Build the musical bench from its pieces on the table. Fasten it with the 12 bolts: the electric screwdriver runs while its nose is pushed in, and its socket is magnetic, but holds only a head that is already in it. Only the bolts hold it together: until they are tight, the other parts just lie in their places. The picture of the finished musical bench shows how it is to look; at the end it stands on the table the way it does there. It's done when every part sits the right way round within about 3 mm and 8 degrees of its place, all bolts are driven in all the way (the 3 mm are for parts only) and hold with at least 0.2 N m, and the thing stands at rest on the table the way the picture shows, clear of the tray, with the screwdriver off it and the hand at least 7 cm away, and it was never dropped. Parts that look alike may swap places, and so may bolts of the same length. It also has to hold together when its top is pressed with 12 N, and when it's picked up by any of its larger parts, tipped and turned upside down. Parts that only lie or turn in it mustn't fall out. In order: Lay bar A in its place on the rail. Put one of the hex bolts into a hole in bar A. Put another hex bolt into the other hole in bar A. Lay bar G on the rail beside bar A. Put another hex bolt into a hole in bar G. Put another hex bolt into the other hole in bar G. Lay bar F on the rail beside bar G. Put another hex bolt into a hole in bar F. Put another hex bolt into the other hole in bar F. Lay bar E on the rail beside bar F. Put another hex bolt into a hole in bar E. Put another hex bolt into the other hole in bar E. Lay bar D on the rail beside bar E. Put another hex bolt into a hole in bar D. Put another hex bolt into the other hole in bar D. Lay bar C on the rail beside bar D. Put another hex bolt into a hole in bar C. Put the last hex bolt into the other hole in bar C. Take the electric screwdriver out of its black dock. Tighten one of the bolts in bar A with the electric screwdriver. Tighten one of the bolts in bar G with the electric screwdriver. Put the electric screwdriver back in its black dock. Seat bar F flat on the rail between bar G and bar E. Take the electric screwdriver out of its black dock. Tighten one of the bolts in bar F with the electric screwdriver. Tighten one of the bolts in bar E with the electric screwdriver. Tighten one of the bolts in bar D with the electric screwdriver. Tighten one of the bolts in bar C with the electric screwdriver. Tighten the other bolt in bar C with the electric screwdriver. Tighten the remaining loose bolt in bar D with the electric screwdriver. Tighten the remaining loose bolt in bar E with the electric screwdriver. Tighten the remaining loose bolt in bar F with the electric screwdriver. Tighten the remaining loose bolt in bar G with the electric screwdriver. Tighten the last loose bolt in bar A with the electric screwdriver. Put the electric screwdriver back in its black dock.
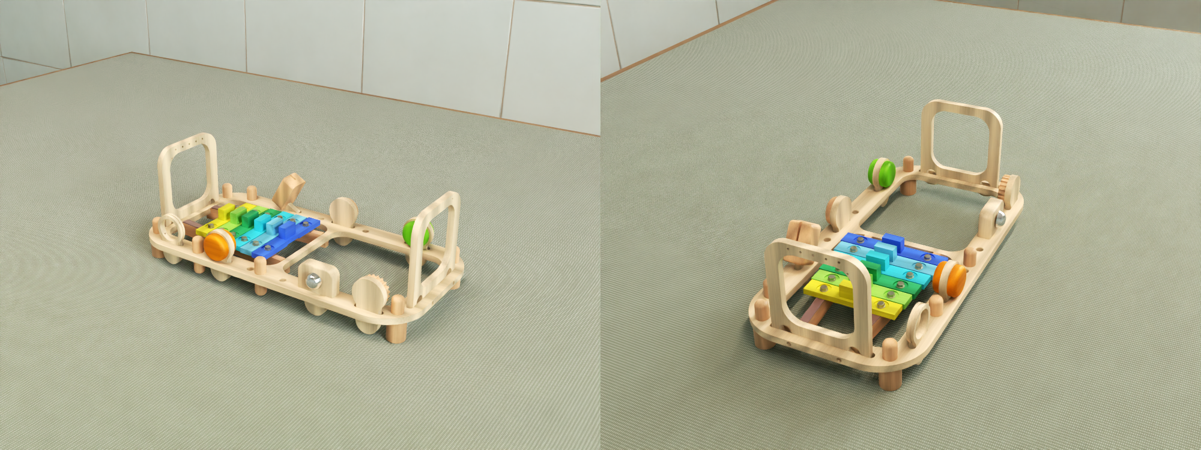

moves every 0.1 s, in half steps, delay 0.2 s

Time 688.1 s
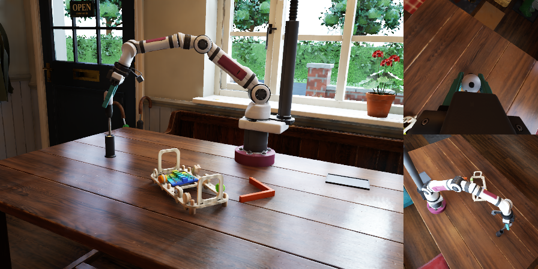C514 R397559604458591500497498600035

R547488402502486500500
R553492403502486498500
R558494406500486498500
R565492411500486498500
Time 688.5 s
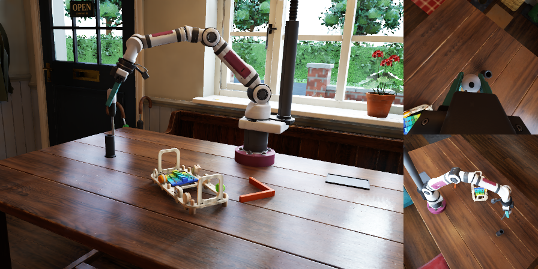C514 R406556584458590497488498599035

R569490414500486500500
R574494419500484500500
R577496424500484498500
R578498428500484498500
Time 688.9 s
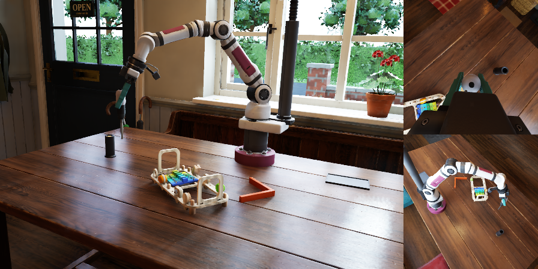C514 R419554565458590493478497597035

R578498430500484498500
R584500435500484498500
R588500439500482498500
R593500444498482498500
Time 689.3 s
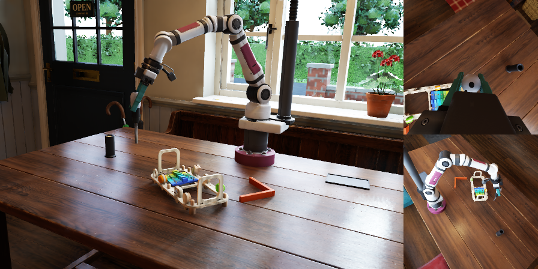C514 R436554550459590488467497594035

R598502449498482498500
R598514459500482498500
R596528470500482498500
R593540476497484496500
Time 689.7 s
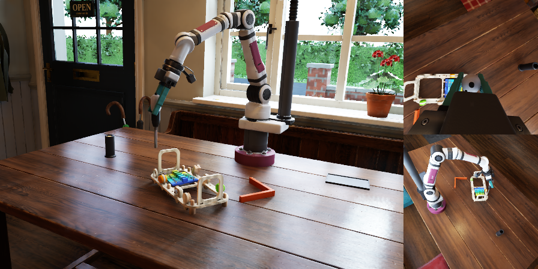C514 R456555539460590483455498590035

R591550477497484496500
R572556484500486498500
R548558493500492498500
R524548498499496496500
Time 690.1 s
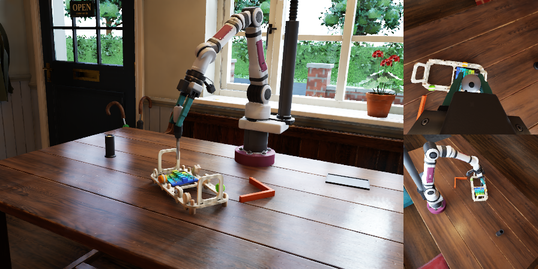C514 R476565534463590477445499583035

R510534498
R502516500
hold
hold
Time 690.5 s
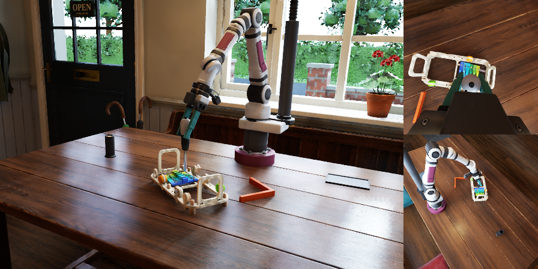C514 R479573534465591476443500582035

R502500500
hold
hold
hold
hold
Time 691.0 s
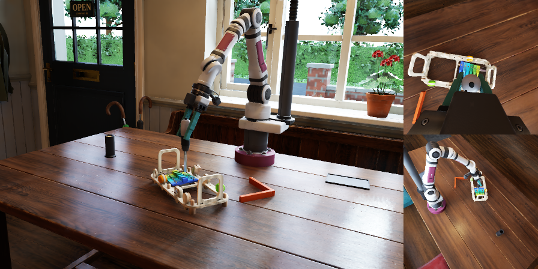C514 R479573534465591476443500582035

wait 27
R500498502
R503500504500498502500
R505504503500496502500
R505506503
R503504504
R503504504
